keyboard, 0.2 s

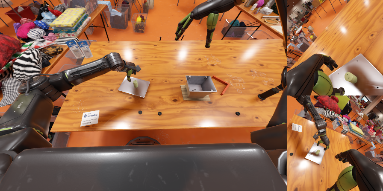R 189 205 377, 0 100 0, -88 0 48, 96, tips 15 -12 123, 21 106 124, 4 106 125, -13 107 122, -28 104 102. L -80 485 448, 0 100 0, -32 0 -95, 58, tips 15 -10 124, 24 -83 125, 6 -83 125, -9 -40 66, -22 -39 60. Base. Head -1 58. Camera 607, 0 85 52, 100 0 0

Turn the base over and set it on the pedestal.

L> d14 f26 s6 q1
